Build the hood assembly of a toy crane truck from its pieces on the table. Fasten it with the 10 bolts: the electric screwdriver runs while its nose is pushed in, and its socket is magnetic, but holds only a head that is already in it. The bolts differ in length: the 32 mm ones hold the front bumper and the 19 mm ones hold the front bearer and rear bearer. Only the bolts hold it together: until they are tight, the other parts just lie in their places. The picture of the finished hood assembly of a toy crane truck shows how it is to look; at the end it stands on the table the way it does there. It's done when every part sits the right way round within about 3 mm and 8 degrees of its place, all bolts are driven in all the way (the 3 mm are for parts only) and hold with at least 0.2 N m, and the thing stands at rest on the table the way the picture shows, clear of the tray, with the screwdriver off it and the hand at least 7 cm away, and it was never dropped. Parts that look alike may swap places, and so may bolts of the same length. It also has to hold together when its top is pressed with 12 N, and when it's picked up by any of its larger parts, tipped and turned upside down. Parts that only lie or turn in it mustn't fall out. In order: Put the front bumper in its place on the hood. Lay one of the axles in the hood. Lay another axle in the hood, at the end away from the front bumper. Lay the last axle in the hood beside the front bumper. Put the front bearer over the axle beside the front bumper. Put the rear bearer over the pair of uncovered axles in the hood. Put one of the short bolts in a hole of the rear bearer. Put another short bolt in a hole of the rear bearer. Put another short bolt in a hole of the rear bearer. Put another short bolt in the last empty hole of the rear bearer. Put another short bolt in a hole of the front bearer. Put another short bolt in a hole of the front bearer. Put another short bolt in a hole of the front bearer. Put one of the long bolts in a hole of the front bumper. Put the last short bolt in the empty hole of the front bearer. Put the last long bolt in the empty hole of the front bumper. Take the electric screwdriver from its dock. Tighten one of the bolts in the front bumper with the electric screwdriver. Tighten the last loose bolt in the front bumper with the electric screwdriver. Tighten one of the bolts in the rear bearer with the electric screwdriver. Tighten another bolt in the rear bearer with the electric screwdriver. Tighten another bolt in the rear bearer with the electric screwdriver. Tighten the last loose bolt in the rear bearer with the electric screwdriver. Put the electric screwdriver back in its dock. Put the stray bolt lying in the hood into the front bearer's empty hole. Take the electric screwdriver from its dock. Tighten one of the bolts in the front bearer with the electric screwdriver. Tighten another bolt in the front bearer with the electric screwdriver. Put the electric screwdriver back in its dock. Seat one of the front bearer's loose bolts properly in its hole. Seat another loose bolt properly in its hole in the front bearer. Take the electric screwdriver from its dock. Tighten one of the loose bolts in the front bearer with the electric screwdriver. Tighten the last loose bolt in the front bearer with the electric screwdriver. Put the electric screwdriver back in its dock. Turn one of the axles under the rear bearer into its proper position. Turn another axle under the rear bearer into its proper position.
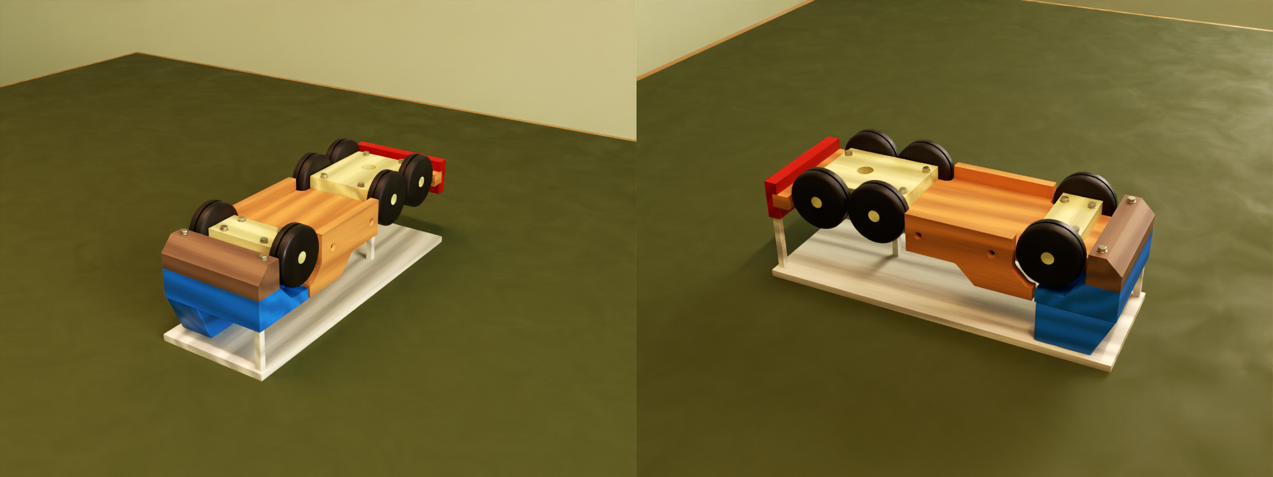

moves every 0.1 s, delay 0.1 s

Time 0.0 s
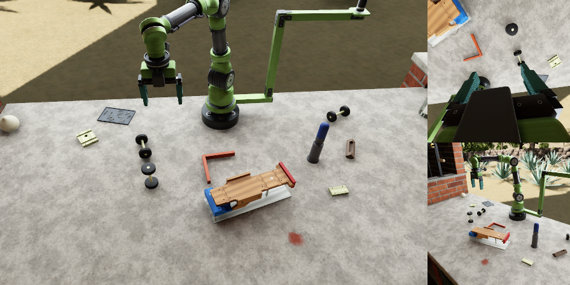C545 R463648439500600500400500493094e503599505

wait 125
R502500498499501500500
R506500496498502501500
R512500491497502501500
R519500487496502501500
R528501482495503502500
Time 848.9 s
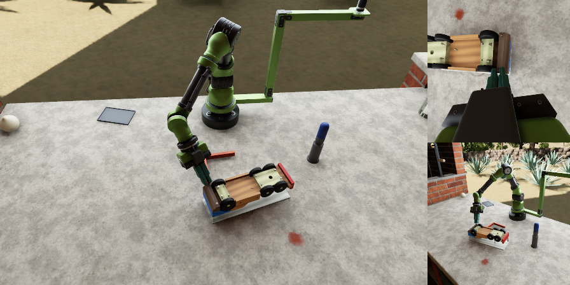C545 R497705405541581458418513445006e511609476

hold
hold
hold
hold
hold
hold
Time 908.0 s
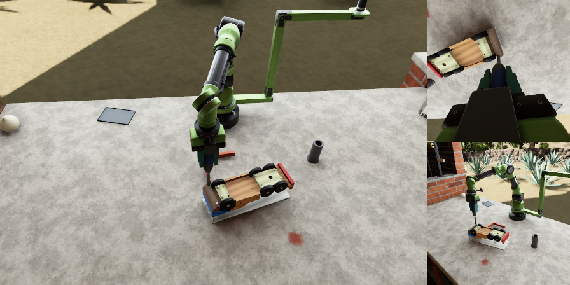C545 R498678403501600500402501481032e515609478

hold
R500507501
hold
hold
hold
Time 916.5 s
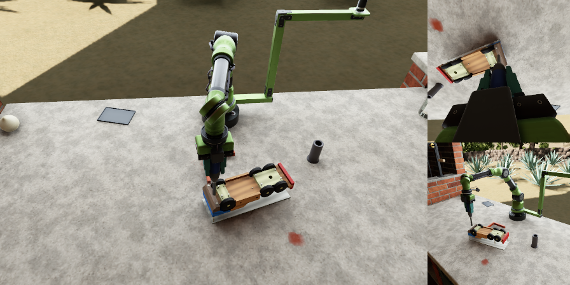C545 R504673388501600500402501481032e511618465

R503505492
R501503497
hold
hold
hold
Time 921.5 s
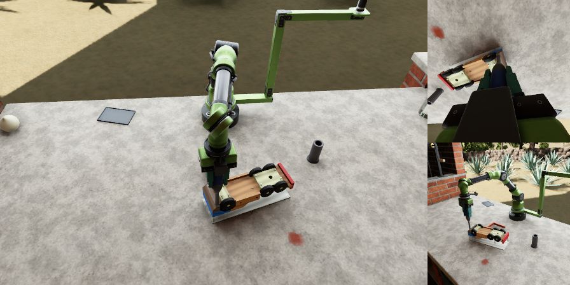C545 R505678385501600499402500481032e511620463

hold
hold
hold
R500507500
hold
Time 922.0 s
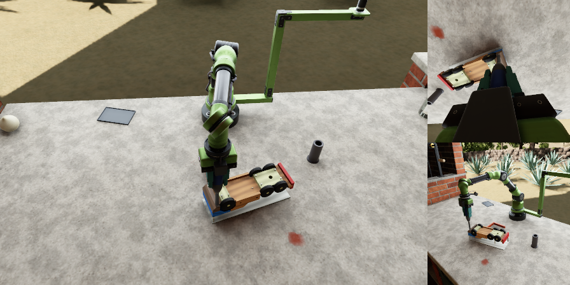C545 R505678385501600499402500481032e511620463

hold
hold
R500507500
hold
hold
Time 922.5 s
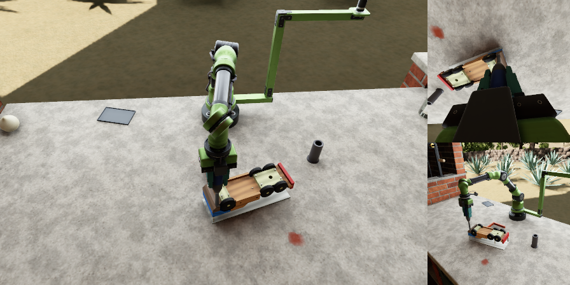C545 R505679385501600499402500481032e511620463

hold
hold
hold
R500507500
hold
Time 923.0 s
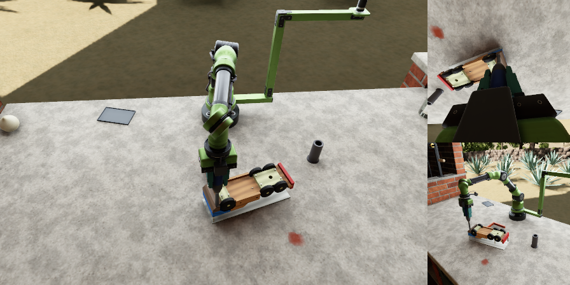C545 R505679385501600499402500481032e511620463

hold
hold
R500507500
hold
R500507500
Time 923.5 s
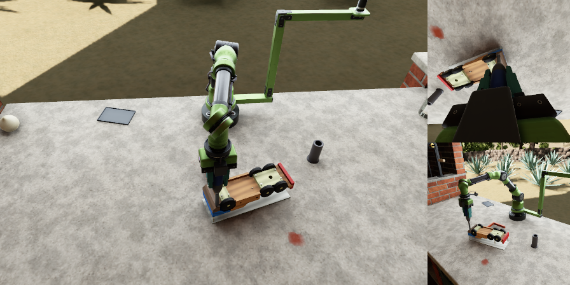C545 R505679385501600499402500481032e511620463

hold
R500507500
hold
hold
R500507500
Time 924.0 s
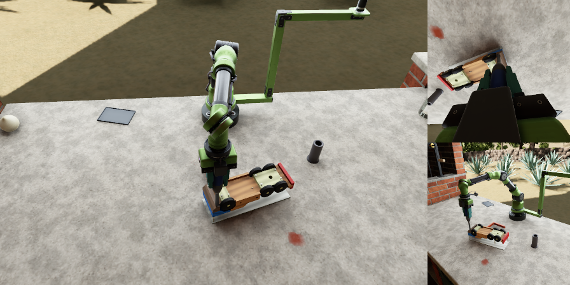C545 R505679385501600499402500480032e511620463

hold
hold
hold
hold
hold
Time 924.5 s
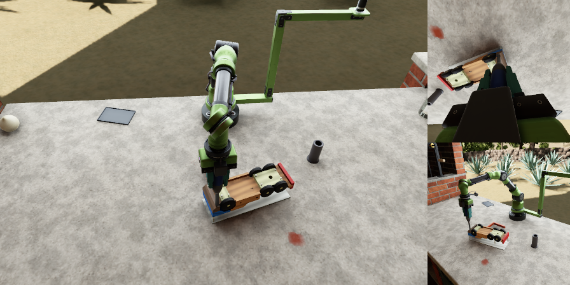C545 R505679385501600499402500481032e511619463

hold
hold
hold
hold
hold
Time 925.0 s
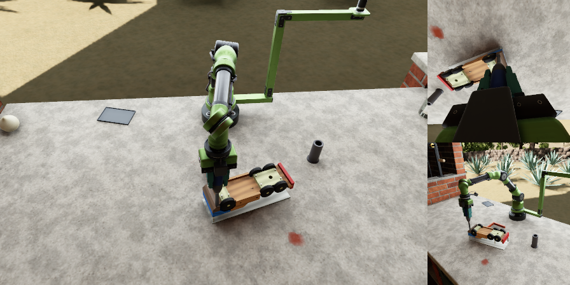C545 R505679385501600499402500481032e511619463

hold
hold
hold
hold
Re494500500
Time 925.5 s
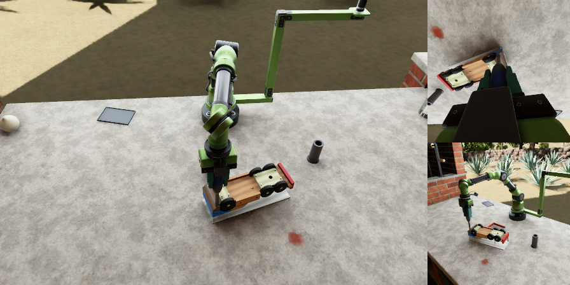C545 R505679385501600499402500481032e511619463

hold
R500505500
R500502500
R500499500500498500500
R500498500500496500500
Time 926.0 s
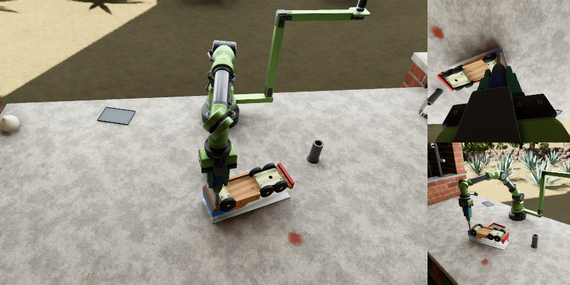C545 R505678385500600499402500480032e509619463

R500498500
R500498500
R500496500500502500500
R500495500500505500500
R500495500500502500500
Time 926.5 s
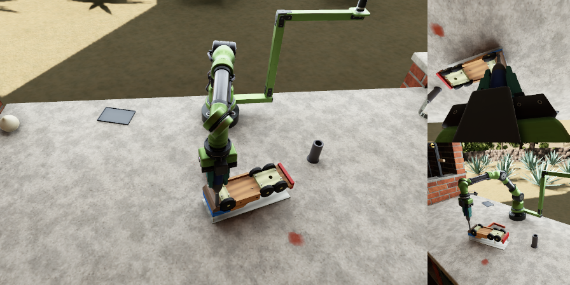C545 R505678385501600499402500479032e509619463

R500497500500497500500
R500498500500496500500
hold
hold
hold
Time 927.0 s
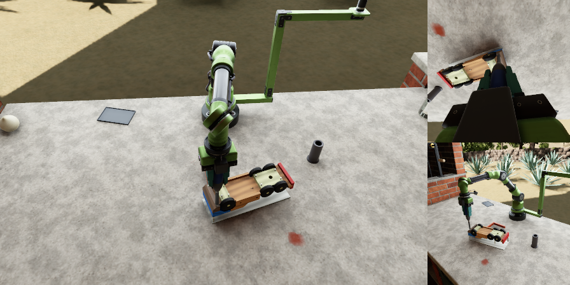C545 R505677385501600499403500477032e509619463

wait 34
R500496500
R500492500500501500500
R506490503500503500500
R514489507
R523491512500502501500
R529495516
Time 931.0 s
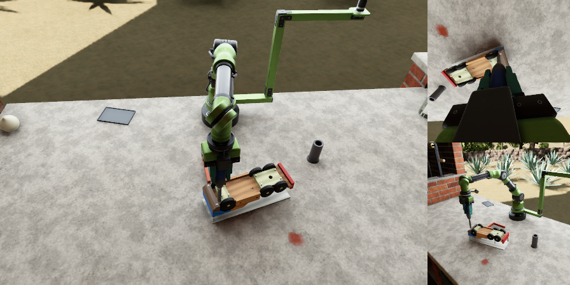C545 R509672387500600499402500480032e512617466

R534498518500500500500
R535499518
R535499518
R535499517
R534499517
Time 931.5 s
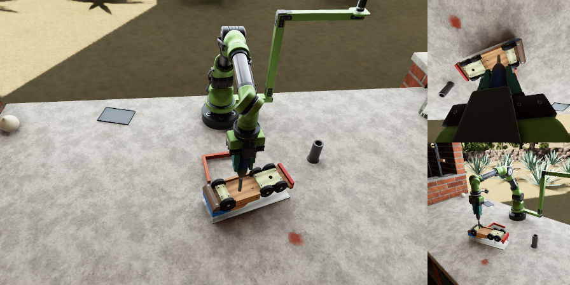C545 R527672396500600499402500481032e518611475

R533499517
R529501516
R522503512
R513505507
R505506503
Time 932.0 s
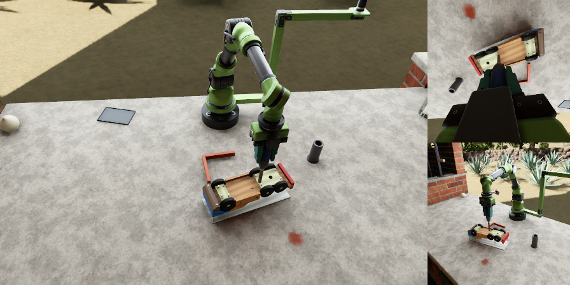C545 R542673404500600499402500481032e521609479

R500505500
hold
hold
R500499500
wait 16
R500500500
R500502499
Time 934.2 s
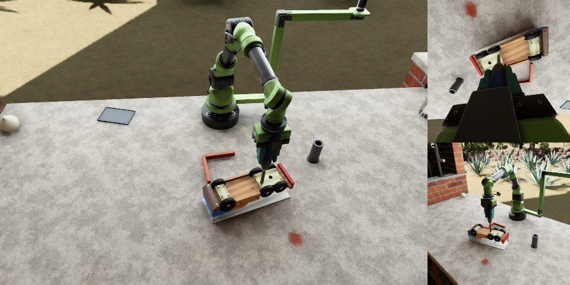C545 R542675404500600499402500481032e521609479

R500505499
R500506500
R500507500
R500507501
R500506501
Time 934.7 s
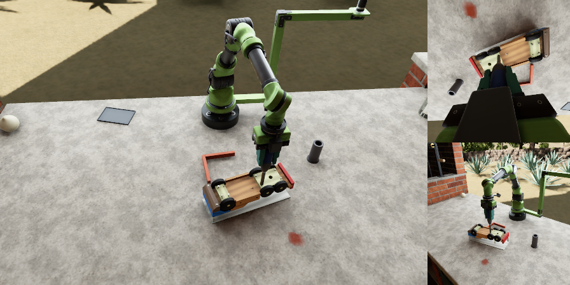C545 R542677404500600498402500481032e521609479

hold
R500506500
hold
R500506500
R500506500
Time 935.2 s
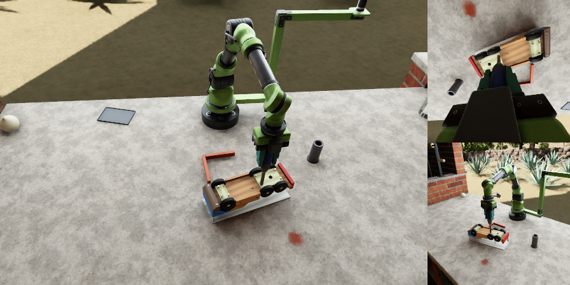C545 R542678404500600499402500481032e522609479

R500507500
hold
hold
R500507500
hold
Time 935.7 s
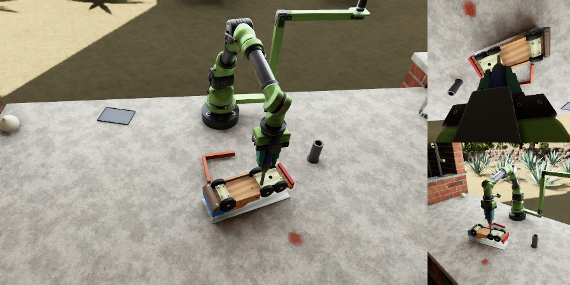C545 R542678404500600499402500481032e522609478

R500507500
hold
R500507500
hold
R500507500
